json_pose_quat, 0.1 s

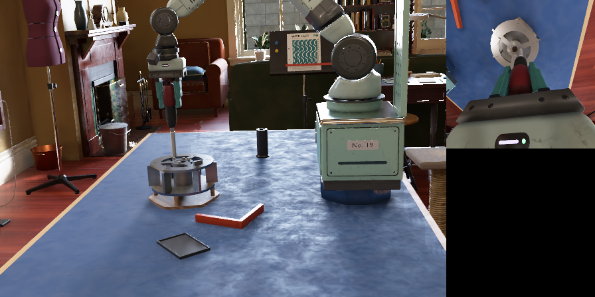R 503 18 276, 0 0 -100, 100 0 0, 37. Camera 162 1527 528, 13 -96 -25, -99 -12 -5
{"arm": {"position": [0.503, 0.018, 0.276], "rotation": [0.000, 0.708, 0.706, -0.002], "gripper": 0.037}}

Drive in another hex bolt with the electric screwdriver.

{"arm": {"position": [0.503, 0.018, 0.271], "gripper": 0.000}}
